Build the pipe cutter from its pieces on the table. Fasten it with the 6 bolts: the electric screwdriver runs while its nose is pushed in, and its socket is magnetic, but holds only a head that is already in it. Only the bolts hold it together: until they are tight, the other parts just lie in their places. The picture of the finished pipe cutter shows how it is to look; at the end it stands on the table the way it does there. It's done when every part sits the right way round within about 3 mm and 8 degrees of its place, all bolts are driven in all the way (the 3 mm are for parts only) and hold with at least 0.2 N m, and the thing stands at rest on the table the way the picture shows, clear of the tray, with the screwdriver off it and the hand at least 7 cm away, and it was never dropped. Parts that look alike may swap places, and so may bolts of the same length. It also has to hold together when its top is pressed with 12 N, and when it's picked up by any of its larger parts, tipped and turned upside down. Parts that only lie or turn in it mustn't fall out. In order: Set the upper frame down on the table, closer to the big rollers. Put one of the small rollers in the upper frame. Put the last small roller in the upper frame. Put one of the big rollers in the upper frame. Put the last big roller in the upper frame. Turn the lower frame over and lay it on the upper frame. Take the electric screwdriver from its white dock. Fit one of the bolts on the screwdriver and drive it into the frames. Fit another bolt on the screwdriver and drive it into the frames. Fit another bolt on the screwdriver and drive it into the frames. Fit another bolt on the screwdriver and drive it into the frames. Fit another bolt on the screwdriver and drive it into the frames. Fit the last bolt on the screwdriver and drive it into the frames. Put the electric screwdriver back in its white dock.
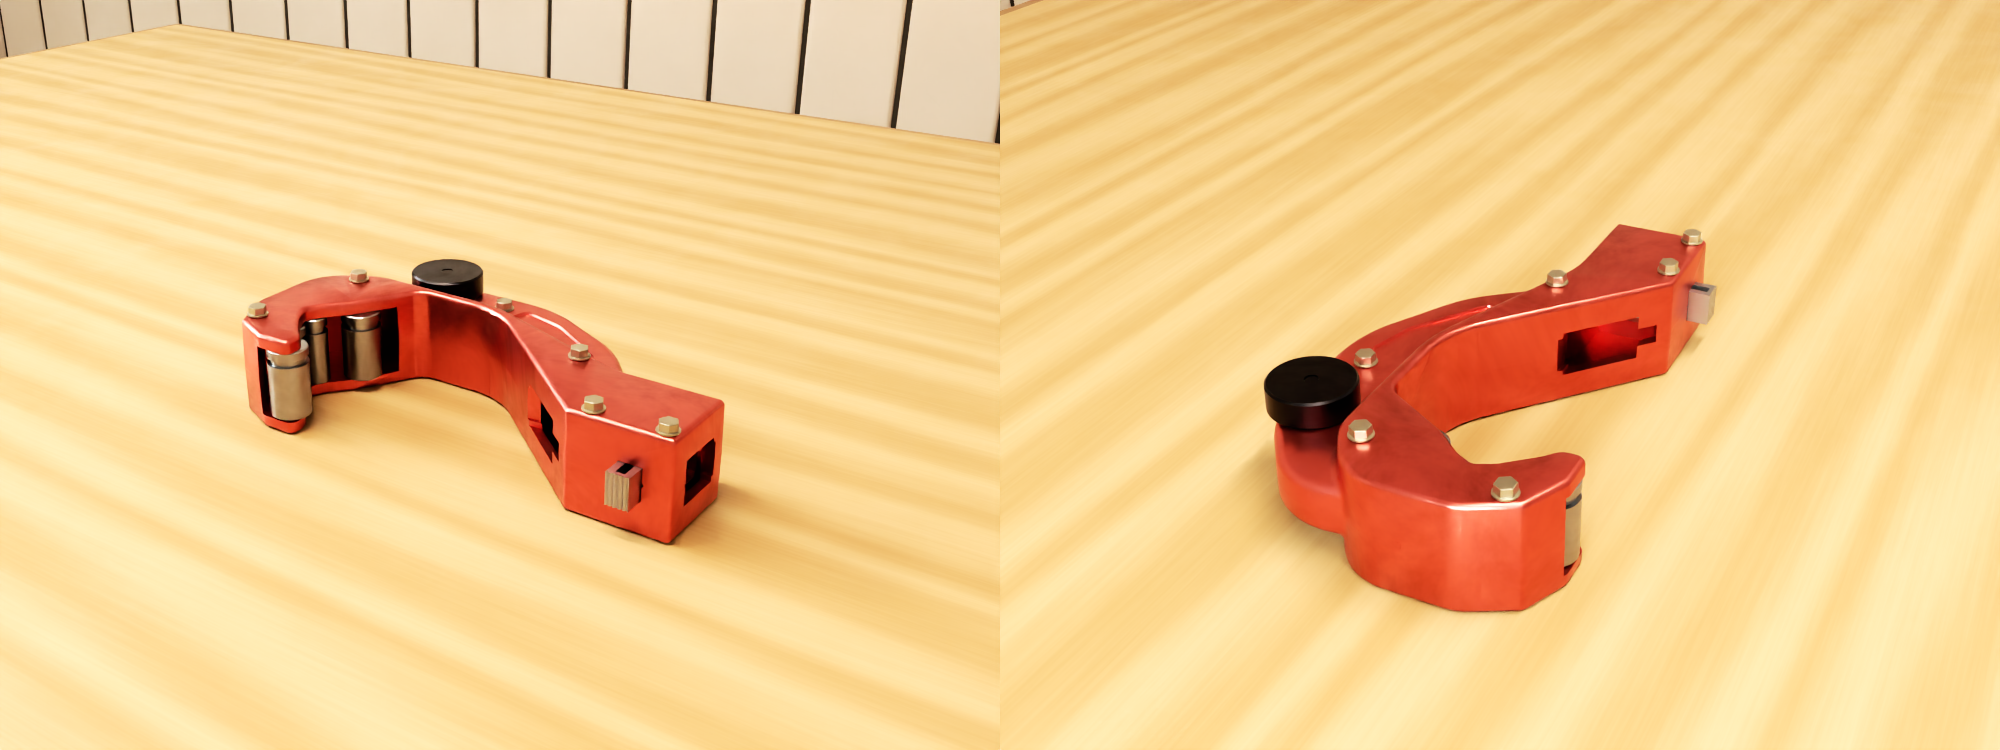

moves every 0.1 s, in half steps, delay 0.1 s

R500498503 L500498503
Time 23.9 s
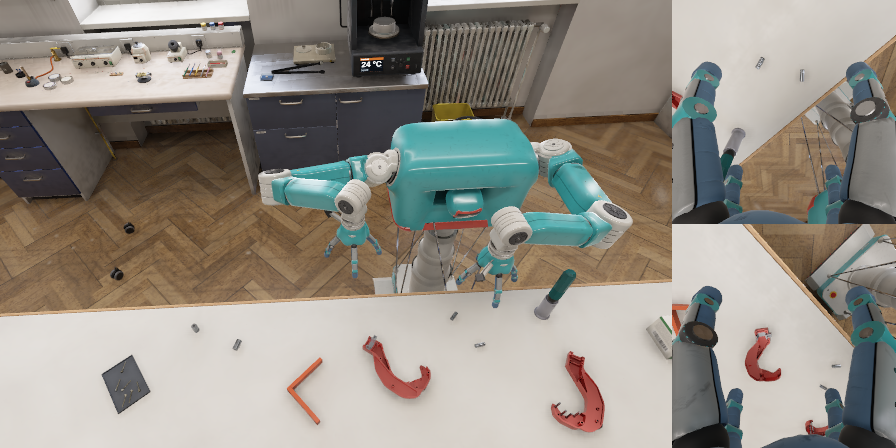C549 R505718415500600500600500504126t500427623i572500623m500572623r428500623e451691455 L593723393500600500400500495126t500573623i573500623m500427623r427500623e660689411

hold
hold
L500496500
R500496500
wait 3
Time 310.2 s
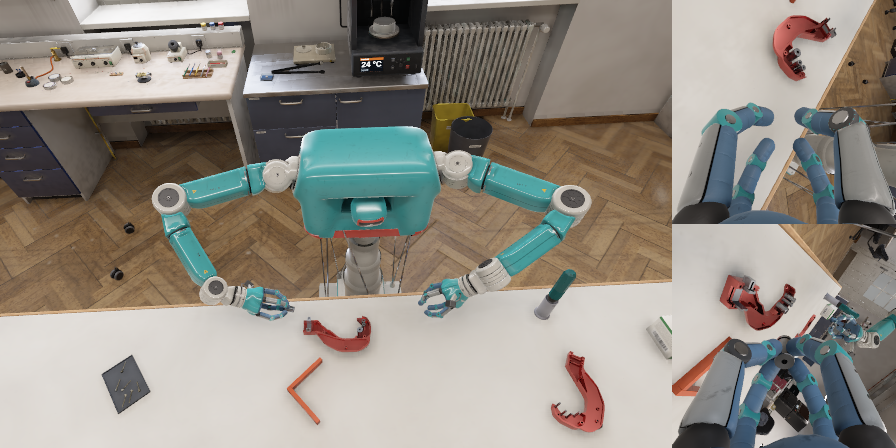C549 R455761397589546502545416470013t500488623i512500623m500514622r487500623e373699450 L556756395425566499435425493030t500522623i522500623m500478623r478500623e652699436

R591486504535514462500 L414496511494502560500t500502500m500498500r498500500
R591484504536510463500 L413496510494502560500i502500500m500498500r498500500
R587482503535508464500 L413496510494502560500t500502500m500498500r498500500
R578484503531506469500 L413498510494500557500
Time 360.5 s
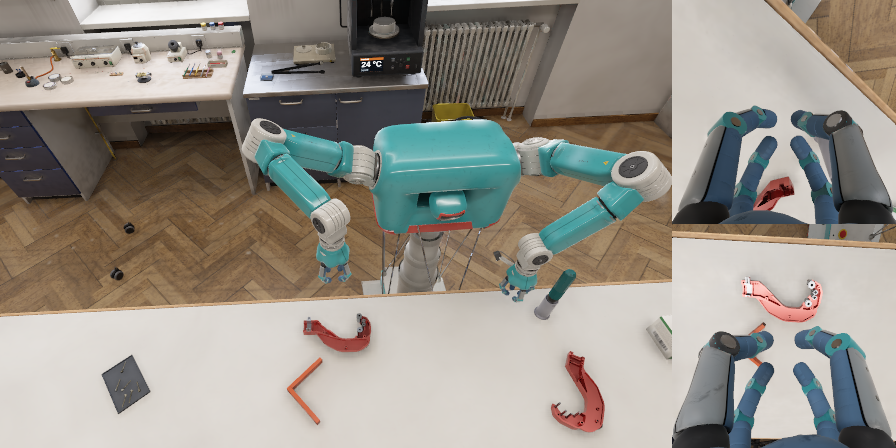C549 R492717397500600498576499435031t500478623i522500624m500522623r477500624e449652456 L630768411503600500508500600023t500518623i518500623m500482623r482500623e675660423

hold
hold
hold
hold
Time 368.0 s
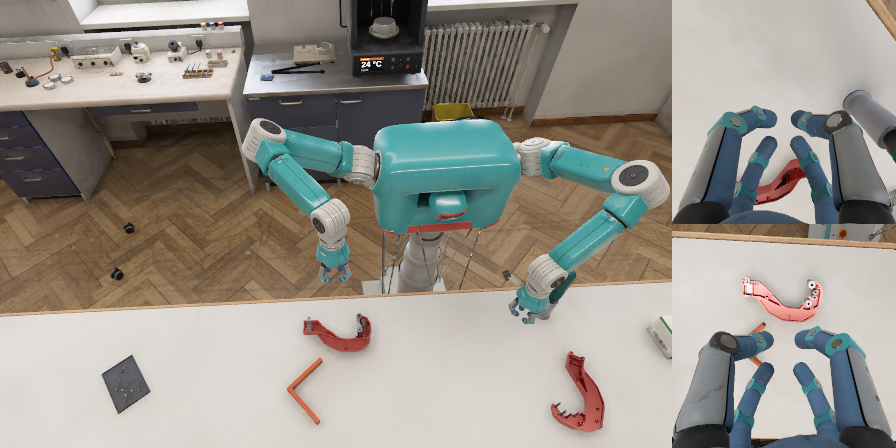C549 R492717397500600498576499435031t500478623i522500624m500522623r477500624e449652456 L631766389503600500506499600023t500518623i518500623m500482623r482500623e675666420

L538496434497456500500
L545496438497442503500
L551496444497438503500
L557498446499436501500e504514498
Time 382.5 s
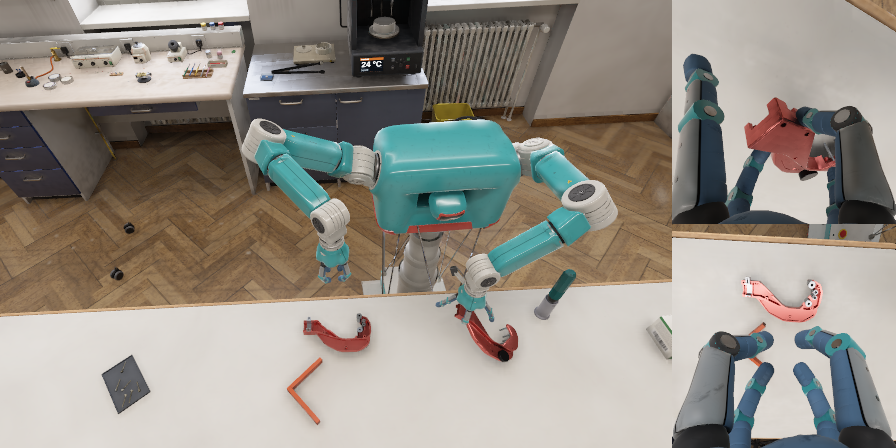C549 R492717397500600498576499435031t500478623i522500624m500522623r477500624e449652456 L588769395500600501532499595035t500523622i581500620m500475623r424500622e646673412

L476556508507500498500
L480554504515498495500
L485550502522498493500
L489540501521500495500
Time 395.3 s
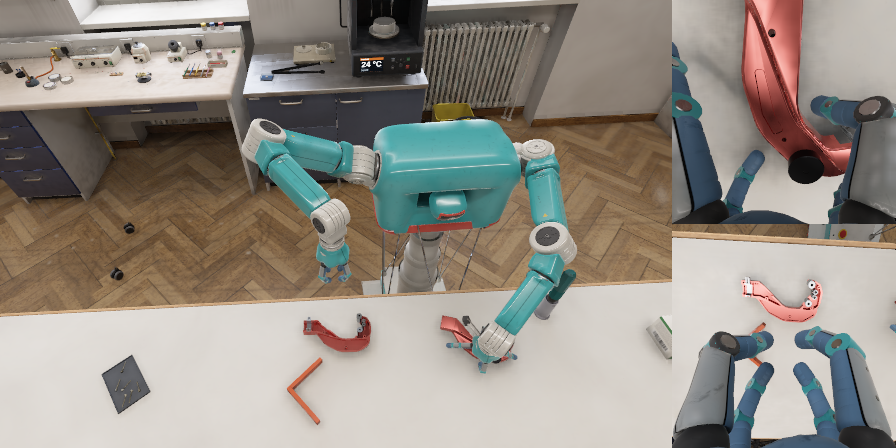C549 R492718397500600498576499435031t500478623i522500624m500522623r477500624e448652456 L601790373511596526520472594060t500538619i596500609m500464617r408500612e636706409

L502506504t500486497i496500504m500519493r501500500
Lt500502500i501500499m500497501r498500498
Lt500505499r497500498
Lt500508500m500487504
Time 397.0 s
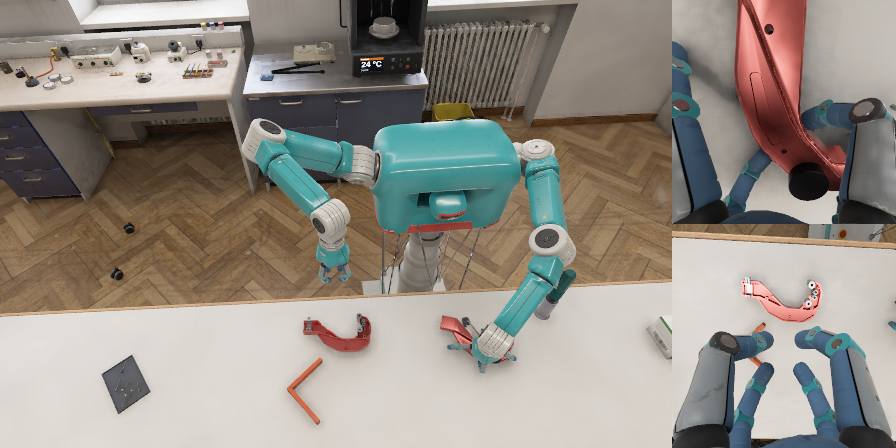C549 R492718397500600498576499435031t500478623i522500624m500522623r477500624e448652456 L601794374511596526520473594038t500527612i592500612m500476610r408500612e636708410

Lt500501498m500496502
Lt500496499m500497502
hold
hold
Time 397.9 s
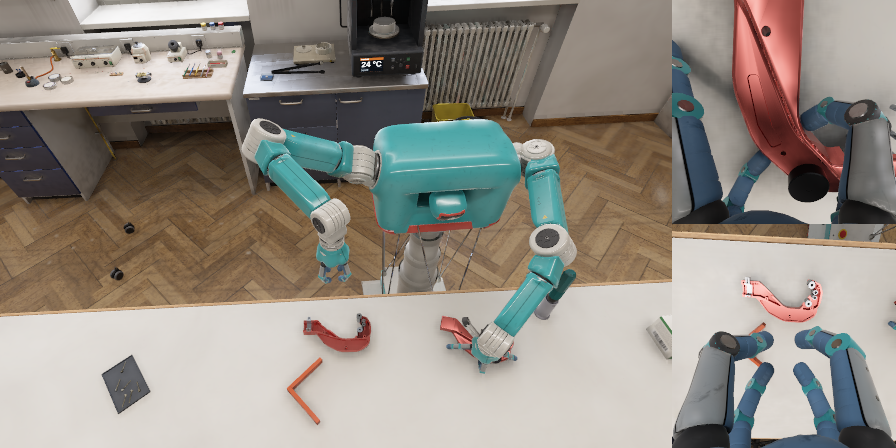C549 R492717397500600498576499435031t500478623i522500624m500522623r477500624e448652456 L601794374511596525520473594038t500526611i593500611m500475609r407500611e637708410

Lt500484491i495500504m500521489r505500504
Li495500504r506500504
Li494500504r505500504
Lt500484490i494500504m500520488r506500504
Li494500504
hold
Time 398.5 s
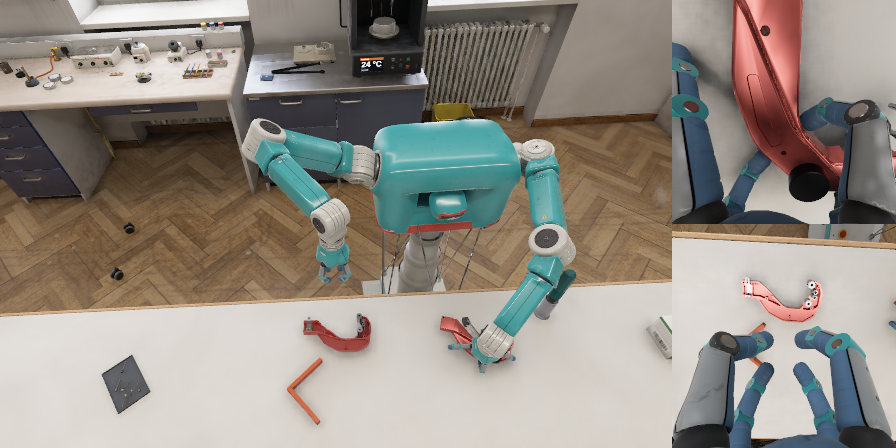C549 R492717397500600498576499435031t500478623i522500624m500522623r477500624e448652456 L601794374511596526520473594037t500526612i590500614m500476609r410500614e636708410

Lr506500504
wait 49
L500496503
L500488503
L500476503
L500464503i494500504r506500504
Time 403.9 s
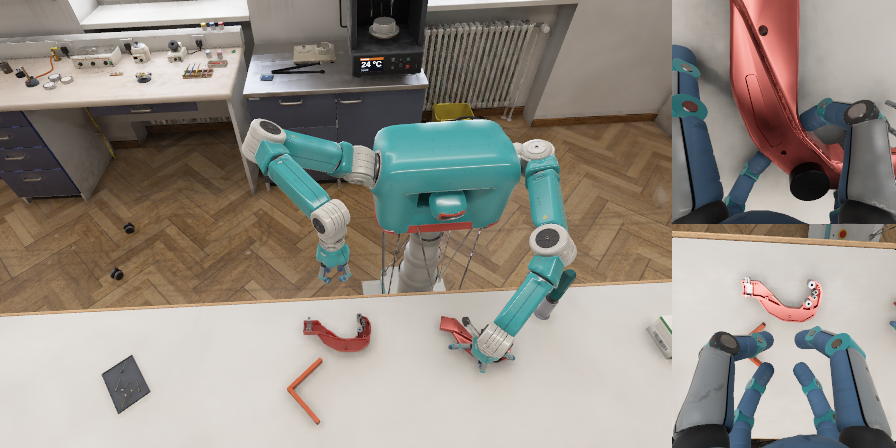C549 R492718397500600498576499435031t500478623i522500624m500522623r477500624e448652456 L601793374511596526520472594036t500526612i587500616m500476609r412500615e636708409

L501450501i494500503m500520489r506500504
L503444500i495500503
L510444501i496500502
L517446502i495500502
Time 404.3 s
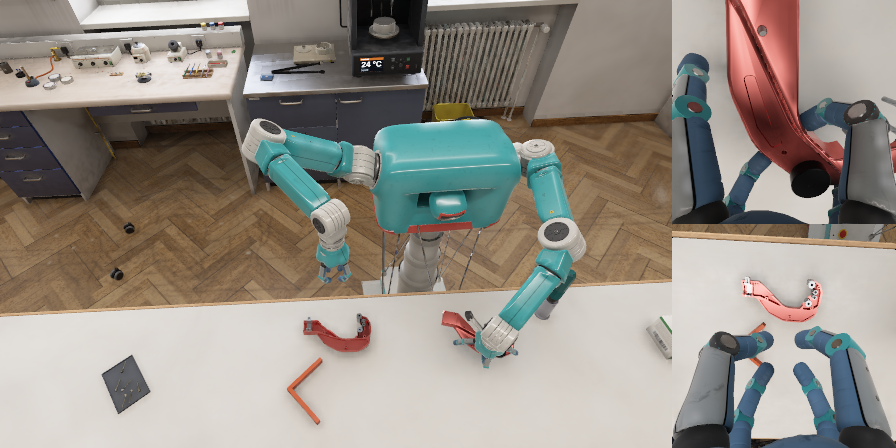C549 R492717397500600498576499435031t500478623i522500624m500522623r477500624e448652456 L602783374511596526520472594036t500526612i581500619m500476609r414500616e639701409

L534450504i497500502
L553454505t500484489i497500502e548454501
Re500500500 L571460505i497500501
L582464507i499500500
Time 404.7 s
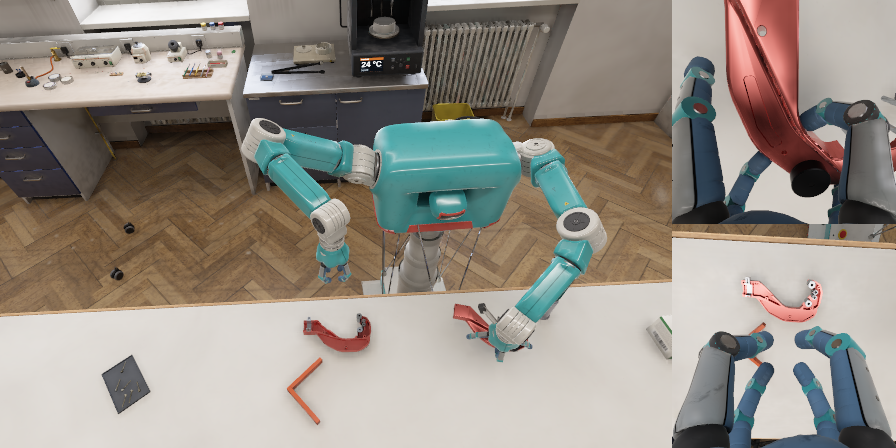C549 R492717397500600498576499435031t500478623i522500624m500522623r477500624e449652456 L611774374511596526520473594036t500526612i578500621m500476609r414500617e648692408

L583460510
L575444506i499500500e560452517
L553428507i499500500
L527410506
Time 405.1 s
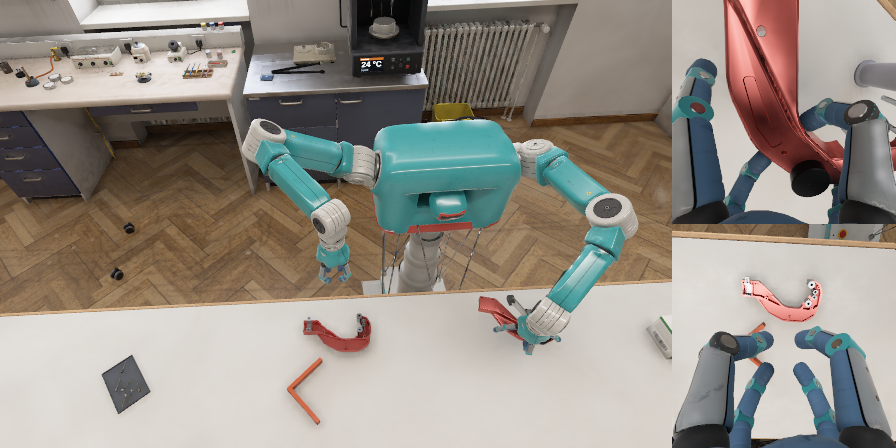C549 R492717397500600498576499435031t500478623i522500624m500522623r477500624e448652456 L628765376511596526520473594036t500526612i575500622m500476609r414500617e663683411

L511402502
L504402501
L501402501e501450517
L500400500
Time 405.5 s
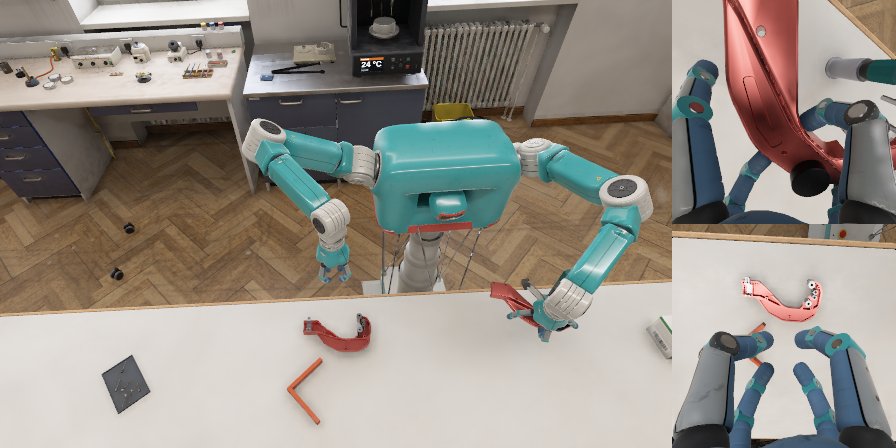C549 R492717397500600498576499435031t500478623i522500624m500522623r477500624e448652456 L630745376511596526520473594036t500526612i575500622m500476609r414500617e668672415

L501406499
L501416501
L499434501
L499452501
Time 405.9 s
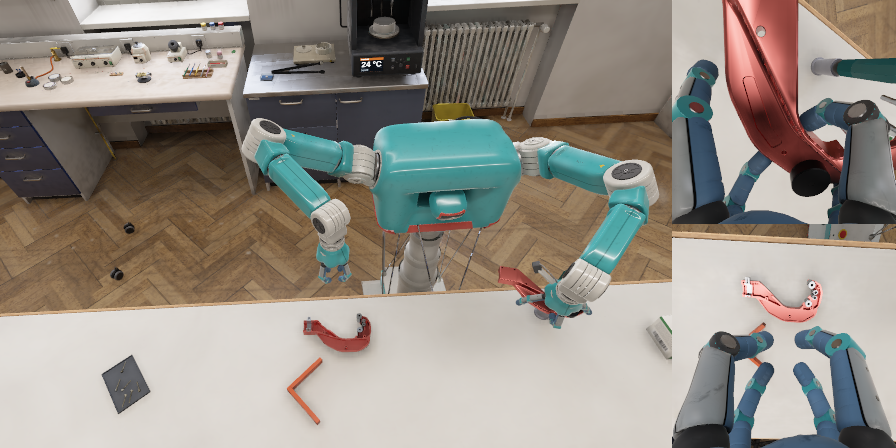C549 R492718397500600498576499435031t500478623i522500624m500522623r477500624e449652456 L631727375511596526520473594036t500525611i575500622m500476609r415500617e668663418

L499474501
L499488501
hold
L500494503
L500494503
hold
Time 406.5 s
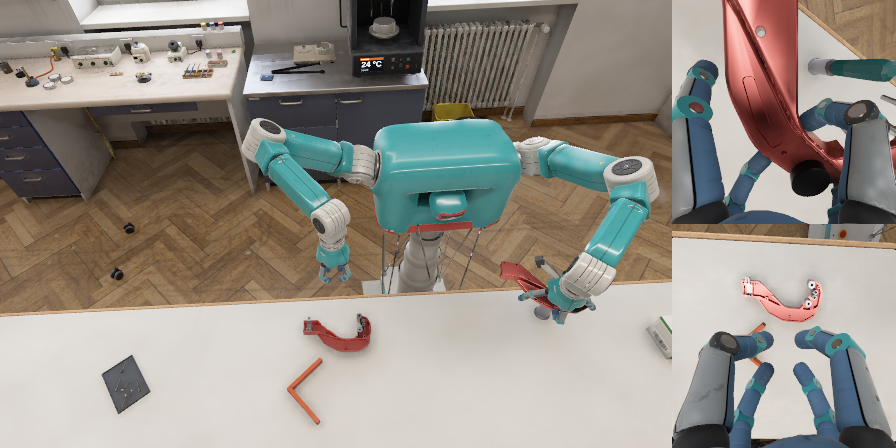C549 R492718397500600498576499435031t500478623i522500624m500522623r477500624e449652456 L630723376511596526520472594036t500525611i575500622m500476609r415500617e667661419

hold
R501496501 L500494503 B499500503
R506496497500498500500 L506494505500498500500e503494506 B496500510
R514496491500496500500 L517494510500496500500 B493500520
R525496487500494500500 L529494518500494500500 B491500529
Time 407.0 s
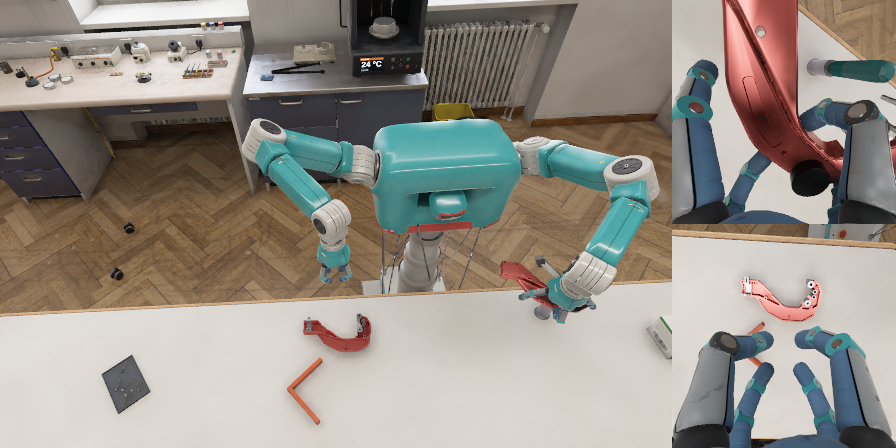C549 R493718396500600499577499437031t500478623i522500624m500522623r477500624e449652455 L632723377511596526518472594036t500525611i575500622m500476609r415500617e668660421

R529496483500492500500 L534494520500492500500r504500502 B488501537
R532498480500492500500 L535496518500492500500 B485502546
R533498484499492499500 L534496522503492500500 B482503555
R536496487499492499500 L534494525503492500500r506500503 B480504564
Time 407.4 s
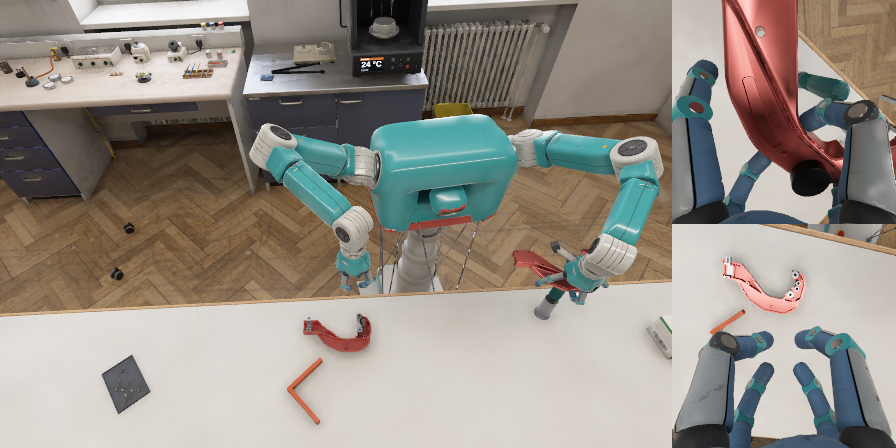C549 R507718390501600499586499448031t500478623i522500624m500522623r477500624e458648443 L647723391507596527504473596036t500525611i575500622m500476609r415500617e679659439

R538496488500492500500 L535494527500492500500e530490527 B478505575
R542496487499490501500 L538494529500492500500 B476506586
R546498488500490500500 L538494535500490500500r506500503 B474507597
R548496492499492499500 L536494538500490500500 B474508603
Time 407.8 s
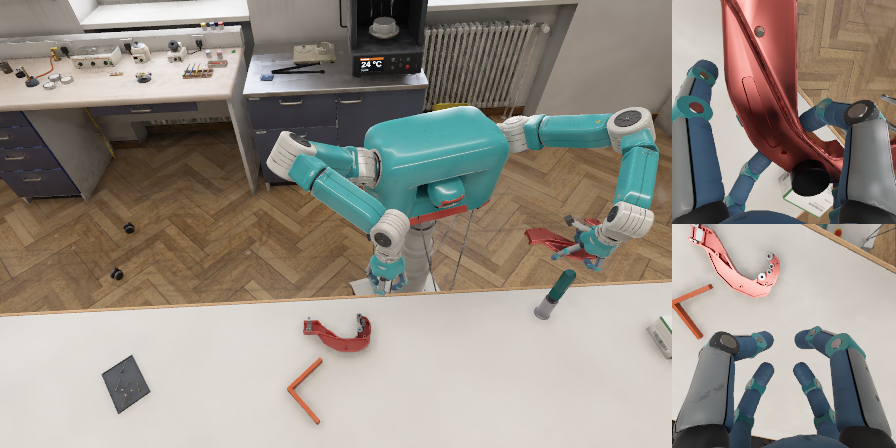C549 R528718388501600499595499468031t500478623i522500624m500522623r477500624e472645430 L666723418501596528484472595036t500525611i575500622m500476609r416500617e689658470

R538496497499492499500 L527494533501492499500 B473510606
R527496500 L520496523r506500503 B473512608
R520498505500496500500 L512494519501496501500 B474514610
R516496506 L509494514 B475516609
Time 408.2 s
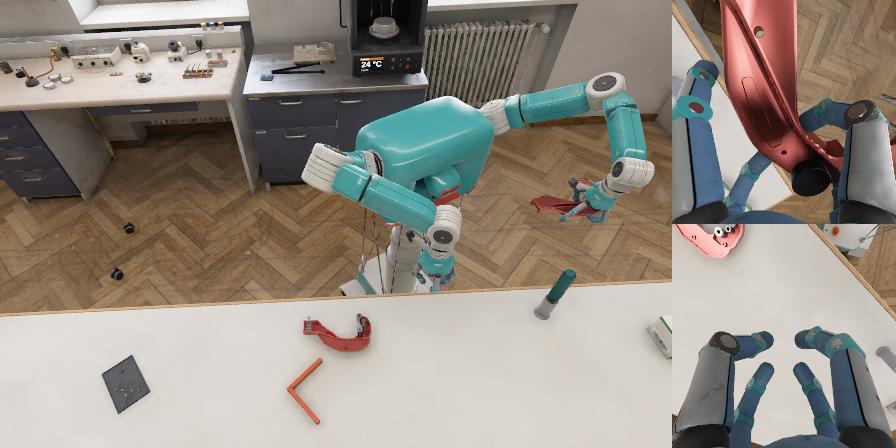C549 R559717391501600499600499496031t500478623i522500624m500522623r477500624e493644416 L682723459493596528458472586036t500525611i575500622m500476609r417500618e692658515

R512498505 L509496508 B475518609
R503498506 L505496507501500499500r505500503 B475519608
R497496506 L502494504 B476522604
R495496506500502500500 L501494499500502500500 B477524599
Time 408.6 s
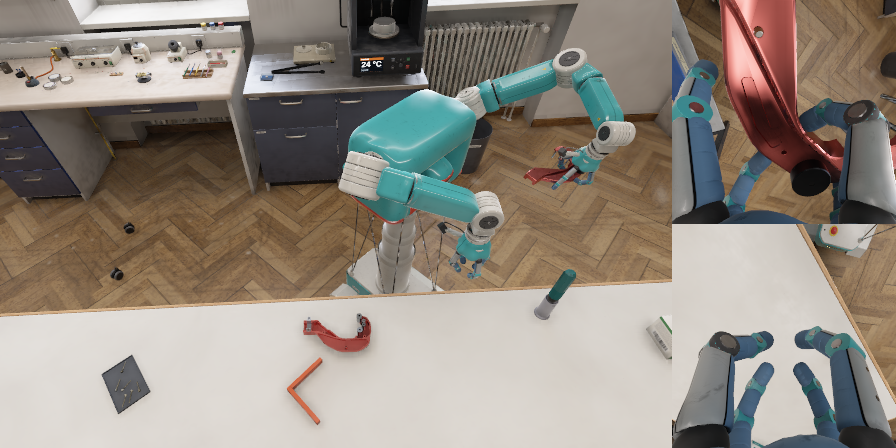C549 R583718402501600499598499521031t500478623i522500624m500522623r477500624e513643409 L685723498486596525438472573036t500525611i575500622m500476609r417500618e681658555

R492498503500504500500 L502496491500504500500r506500503 B478526596
R489498501500504500500 L501496490500504500500 B480527592
R484498499500504500500 L501494487500504500500 B482530585
R481498497500504500500 L503496481501504501500e498496479 B483531578
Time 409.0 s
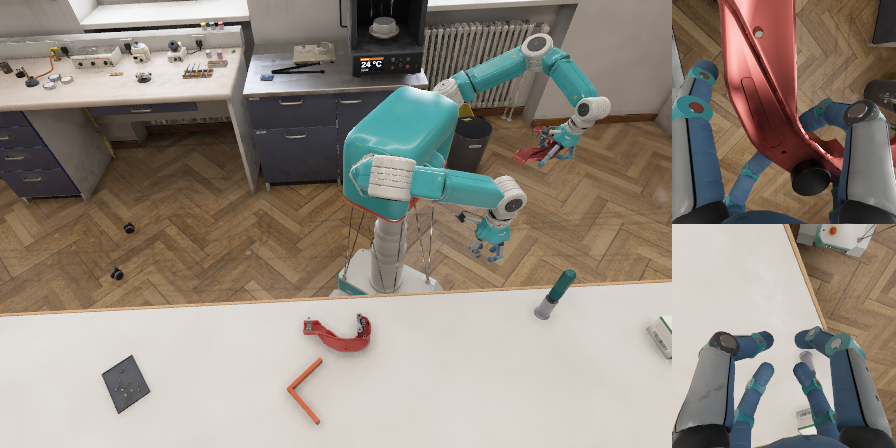C549 R597717414502600499593499538031t500478623i522500624m500522623r477500624e527643407 L680723527482596522426473561036t500525611i575500622m500476609r417500618e665658582

R478496494500506500500 L502494477501506501500 B485533571
R476496494500506500500 L499494475500508500500 B488535562
R476498491500508500500 L503496473500508500500 B491536554
R474498490500508500500e470498500 L506496470500506500500 B493537543
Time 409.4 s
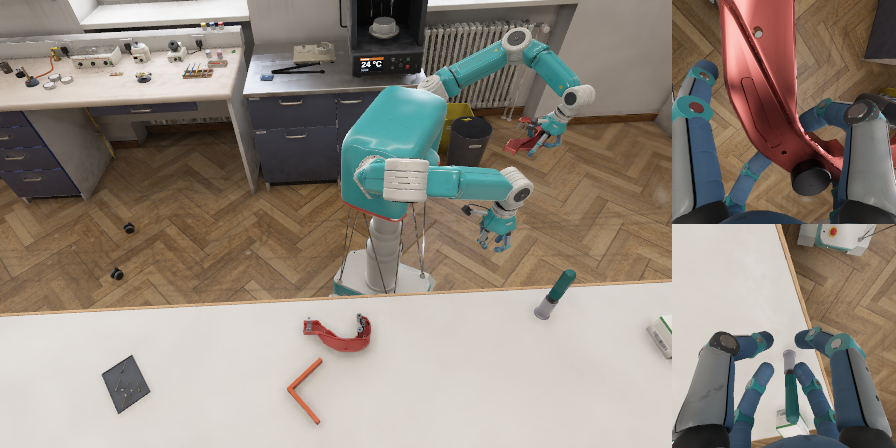C549 R602717421502600499589499546031t500478623i522500624m500522623r477500624e534643405 L675722541480596520421472554036t500525611i575500622m500476609r417500618e652658593

R465498485500510500500e462488506 L505496462500508500500
R454496480500512500500e454482509 L503494449500512500500 B493540512
R454496480500512500500e454480509 L505494447500514500500 B483541499
R460496482501508499500 L494492456 B470539512
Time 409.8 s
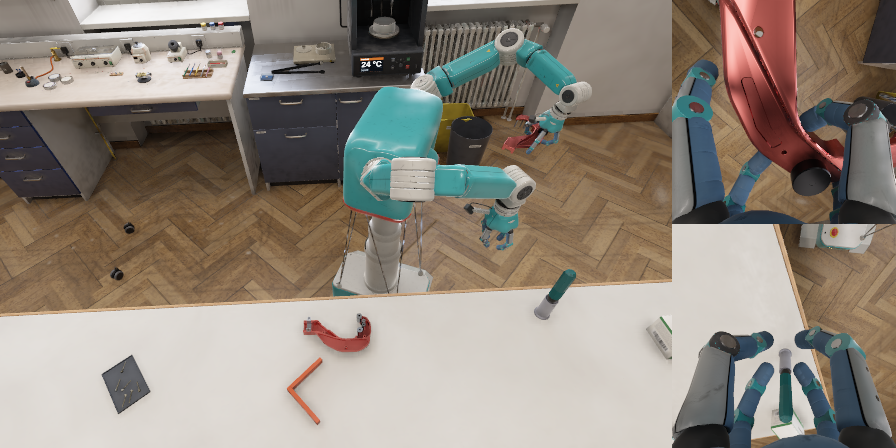C549 R600717421501600499590499544031t500478623i522500624m500522623r477500624e532641405 L676723540481596520421472555036t500525611i575500622m500476609r417500618e649659591

R483492504500502500500 L490488499 B459537522
R508494512499496501500 L493494523500496500500 B450535523
R513498506e515504498 L497496519 B443534523
L496496504500498500500 B437533523
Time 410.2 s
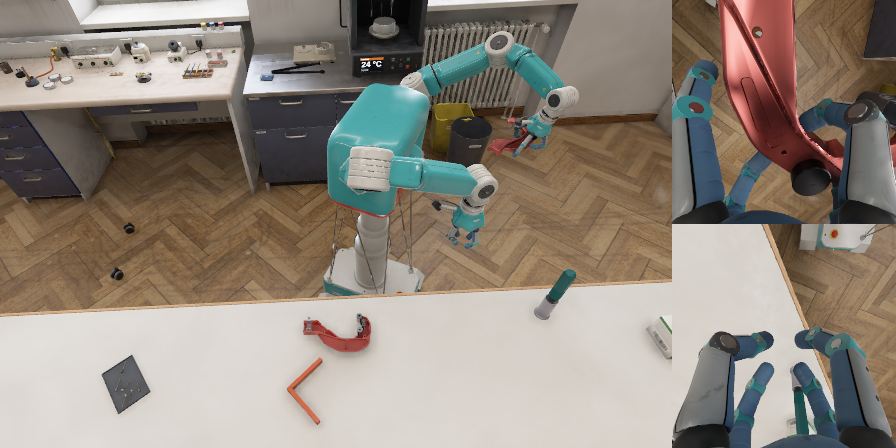C549 R580717426501600500591499540031t500478623i522500624m500522623r477500624e512640413 L661723541482596522424472559036t500525611i575500622m500476609r417500618e636660592

R494496497 B433532523
R496494499 L493492499 B432531523
R499496499 L496494499 B433530523
R500500494e495510490 L498496493 B437529523
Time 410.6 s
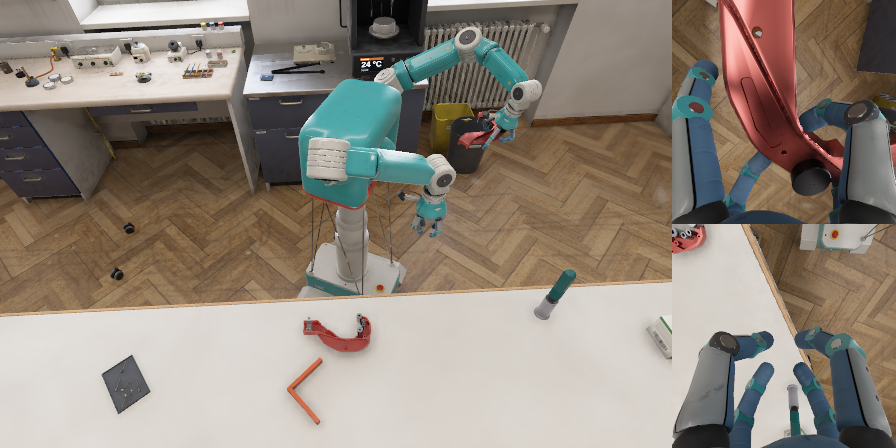C549 R556717436501600500591499541031t500478623i522500624m500522623r477500624e488641423 L636722552482596521424472558036t500525611i575500622m500476609r417500618e611660603

R497498494 L498496493 B444528523
R497498494 L498496496 B452527523
R500496494 L498496496 B461527523
R500498494 L500496494 B473527523
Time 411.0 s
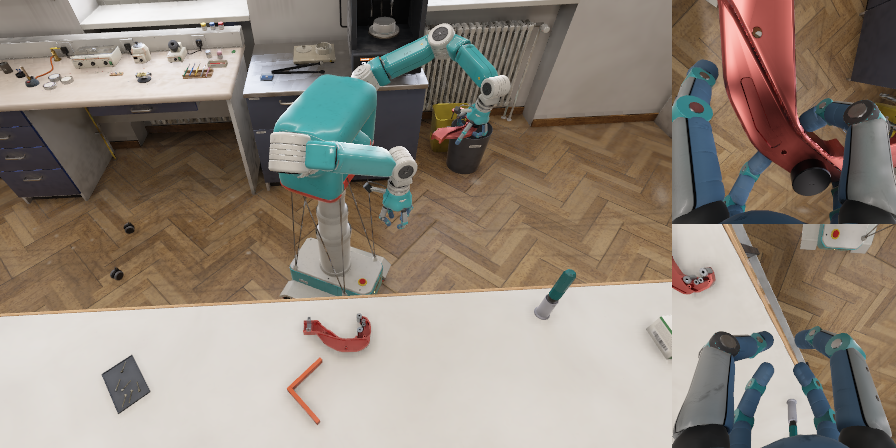C549 R535717445502600500591499541031t500478623i522500624m500522623r477500624e467643431 L615722560482596521424472558036t500525611i575500622m500476609r417500618e591660612

B485527523
R500500494500500500500 L504498493 B493527520
R493498493500502500500 L502498489501502501500 B496527507
R470496486500506500500e469502496 L498494466500508500500 B497528485
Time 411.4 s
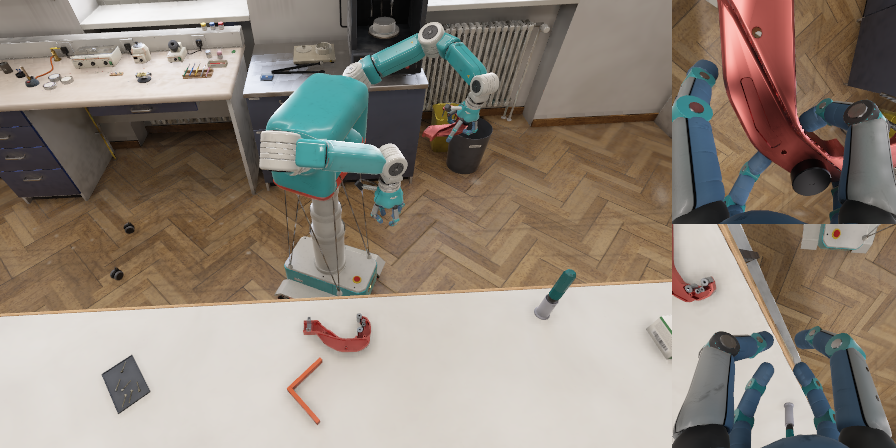C549 R533718447502600500590499543031t500478623i522500624m500522623r477500624e464643433 L609723565481596521422472556036t500525611i575500622m500476609r418500618e584660616

R449492470503508500500 L492490441500512500500 B496528471
R447492466504508501500 L491492438500514500500 B496527462
R458496472504506501500 L492498449500512500500e492508447 B496525460
R473496479503504503500 L497498465500506500500 B497523451
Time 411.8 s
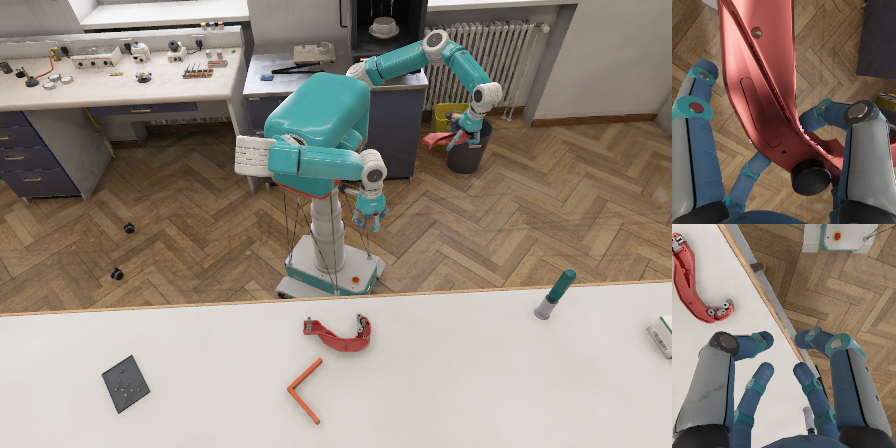C549 R515717440501600501595498532031t500478623i522500624m500522623r477500624e445647432 L608722546484596524431472567036t500525611i575500622m500476609r418500618e587662599

R469496480501504501500 L491494465500506500500 B497522441
R464496481500504500500 L485492462500508500500 B497520436
R465498485 L483496465500506500500 B497517435
R475498488501502501500 L487496475500504500500 B498515429
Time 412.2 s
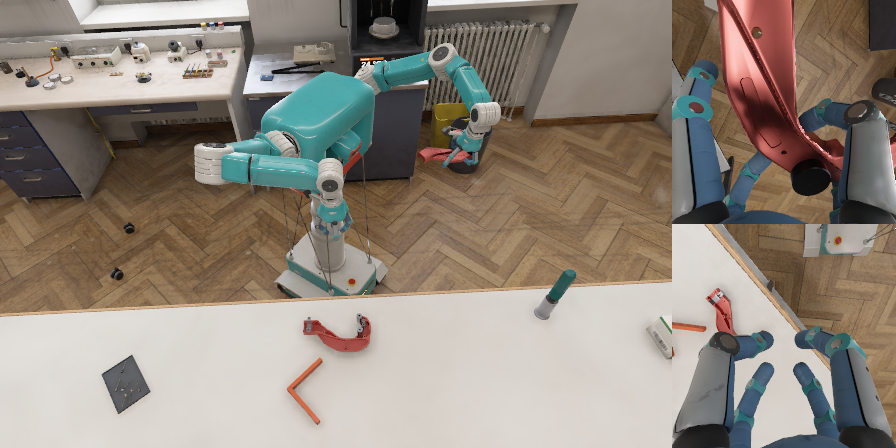C549 R488717434501600503599498512031t500478623i522500624m500522623r477500624e415656440 L601722519490596526448472581036t500525611i575500622m500476609r418500618e589663575

R476506491497500503500 L486496477500504500500 B499513423
R634356540456474447500e529410543 L482494475500504500500 B499510420
R448442536503490494500 L481496480500504500500 B499508419
R374584490530520533500 L488494492 B500505418
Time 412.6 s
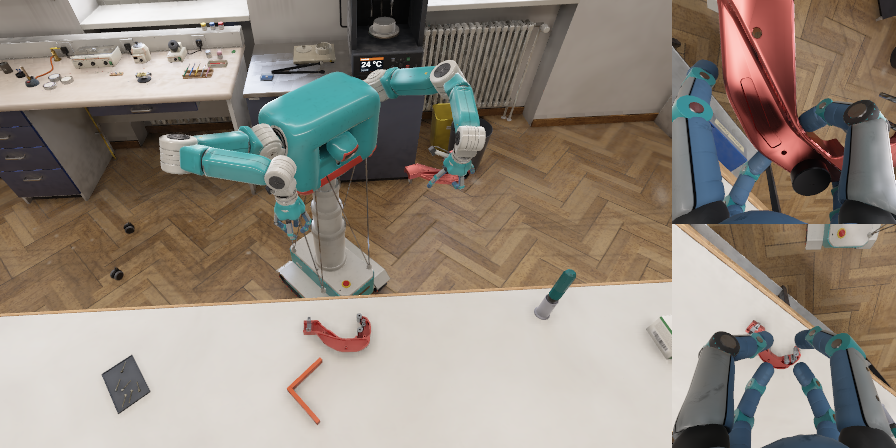C549 R468707436516598490599484498031t500478623i522500624m500522623r477500624e390653461 L585723489497596528470472591036t500525611i575500622m500476609r418500618e586665548

R506480440485508487500e504498498 L481496485t500485490 B501501421
R440492510509500502500 L481496480 B501500417
R420572546531512525500 L503494508499502501500 B502499417
R521464465478504491500e517470499 L493490510500500500500 B502494429
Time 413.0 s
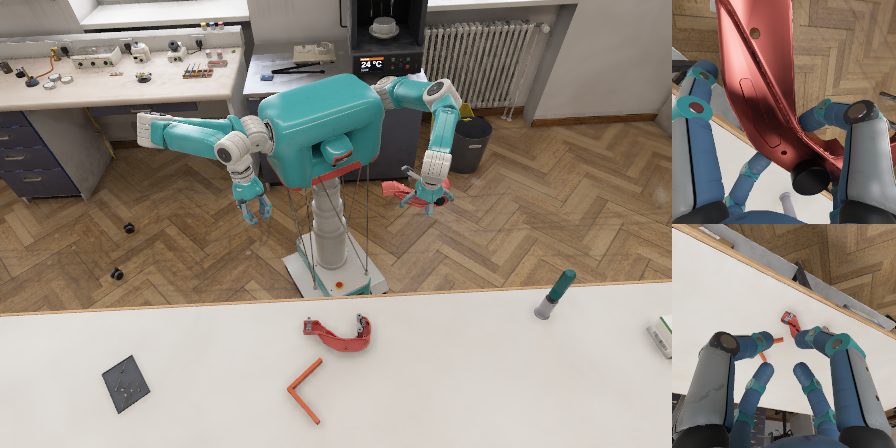C549 R430705444509599488594487469030t500478623i522500624m500522623r477500624e363662489 L562723465504596528495472596036t500525611i575500622m500476609r418500618e577665521

R471488520504494498500 L490494493501496499500 B502492430
R463570547536504514500 L514500505 B502493429
R568456473474492493500e538430494 L504492514 B503490440
R508512494507500504500 L506494505501496499500 B501487451
